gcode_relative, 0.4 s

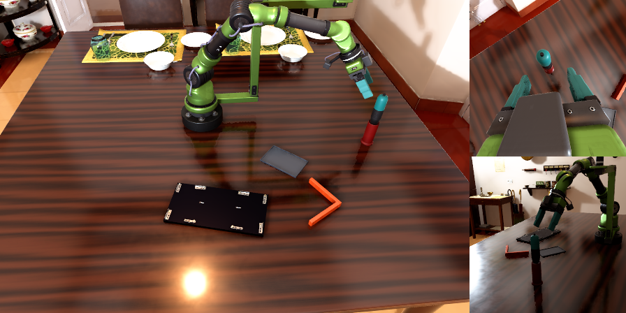R 183 574 239, 22 55 -81, 93 -37 1, 76. Camera 1111 41 865, -71 6 -70, 9 100 0

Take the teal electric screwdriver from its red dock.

G91 G1 X-4.5 Y8.4 Z-0.5 A1.1 B-0.4 C3.8 S76.3
